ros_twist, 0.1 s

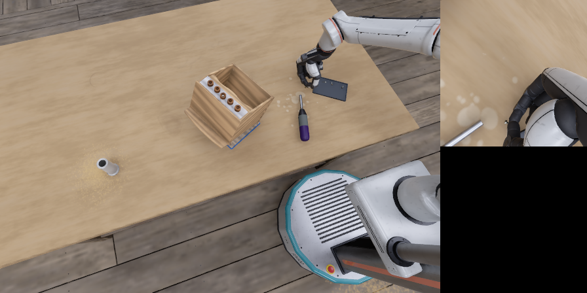R 624 127 25, -51 -14 -85, 86 0 -51, 0, tips 24 57 154, 27 73 156, 9 62 96, -14 59 86, -30 57 78. Base. Camera 198 706 838, 32 -14 -94, -32 -95 3

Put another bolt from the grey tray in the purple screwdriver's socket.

twist: {linear: {x: 0.007, y: 0.042, z: -0.012}, angular: {x: 0.34, y: 0.19, z: 1.08}}
gripper: {position: 0.000}
thumb: {thumb_x: 0.000, thumb_y: 0.000, thumb_z: 0.000}
index: {index_x: 0.000, index_y: 0.000, index_z: 0.000}
middle: {middle_x: 0.000, middle_y: 0.000, middle_z: 0.000}
ring: {ring_x: 0.000, ring_y: 0.000, ring_z: 0.000}
little: {little_x: 0.000, little_y: 0.000, little_z: 0.000}
cmd_vel: {linear: {x: 0.000, y: 0.000}, angular: {z: 0.00}}
